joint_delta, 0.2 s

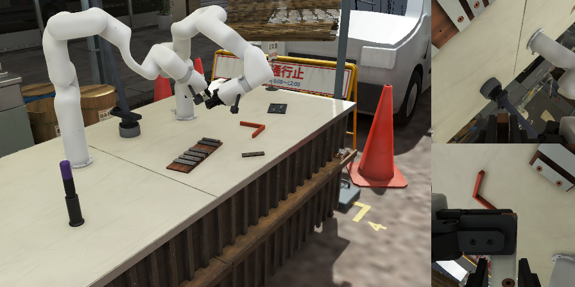R joints 54 -2 -8 129 63 32 43, 395 102 242, 2 71 -70, -72 -48 -51, 28. L joints 43 33 -43 95 51 116 -28, 436 106 212, -71 -50 -50, 0 -71 70, 10. Camera 1492 -1143 757, -58 70 -41, 78 63 -3

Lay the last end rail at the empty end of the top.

R500500500500500500500472 L500500500500500500500490
